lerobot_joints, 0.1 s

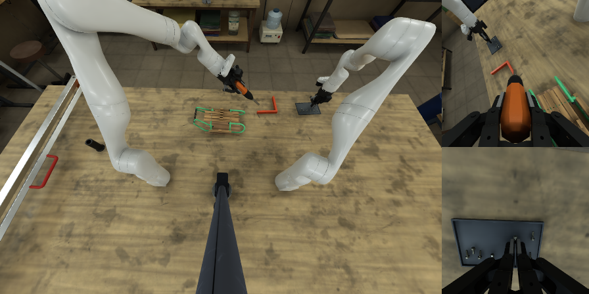R joints -26 52 3 79 -3 49 36, 567 -588 32, 1 1 -100, 11 -99 0, 2. L joints 7 31 -27 97 -39 39 122, 477 -71 251, 2 -68 -73, -84 39 -38, 33. Camera -101 2 803, 41 1 -91, 3 -100 0
{"right_j1.pos": -26.0, "right_j2.pos": 51.7, "right_j3.pos": 2.5, "right_j4.pos": 79.2, "right_j5.pos": -3.1, "right_j6.pos": 49.0, "right_j7.pos": 36.2, "right_grip.pos": 2, "left_j1.pos": 6.7, "left_j2.pos": 30.6, "left_j3.pos": -26.9, "left_j4.pos": 96.9, "left_j5.pos": -39.0, "left_j6.pos": 38.7, "left_j7.pos": 122.3, "left_grip.pos": 39}

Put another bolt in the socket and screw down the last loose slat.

{"right_j1.pos": -27.6, "right_j2.pos": 47.1, "right_j3.pos": -1.3, "right_j4.pos": 87.3, "right_j5.pos": -3.3, "right_j6.pos": 41.9, "right_j7.pos": 41.7, "right_grip.pos": 0, "left_j1.pos": 6.5, "left_j2.pos": 30.6, "left_j3.pos": -27.1, "left_j4.pos": 97.0, "left_j5.pos": -39.2, "left_j6.pos": 38.8, "left_j7.pos": 122.6, "left_grip.pos": 27}
